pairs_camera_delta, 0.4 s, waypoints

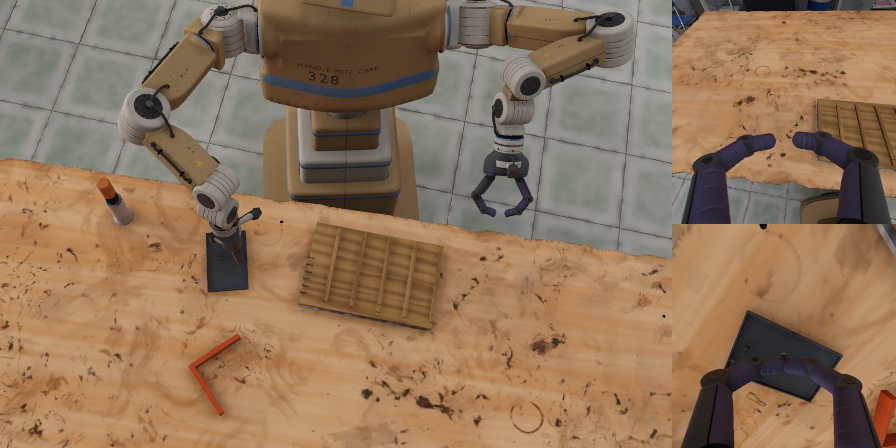R -239 63 1802, 2 41 91, 49 79 -36, 0, tips 0 -8 129, 0 6 130. L 350 -15 1637, -4 94 35, -100 -4 0, 17, tips 0 17 130, 0 -16 130. Base. Camera 1742, 2 -37 -93

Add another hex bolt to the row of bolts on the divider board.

R: position x=+53 y=+1 z=+2 rotation rx=-3.3 ry=-13.7 rz=-36.0 thumb thumb_x=+0 thumb_y=+0 thumb_z=+0 index index_x=+0 index_y=-2 index_z=-2 | L: position x=+0 y=+0 z=+0 grip=+1 thumb thumb_x=+0 thumb_y=+0 thumb_z=+0 index index_x=+0 index_y=+1 index_z=+0 | base forward=+0 left=+0 turn_left=+0.0
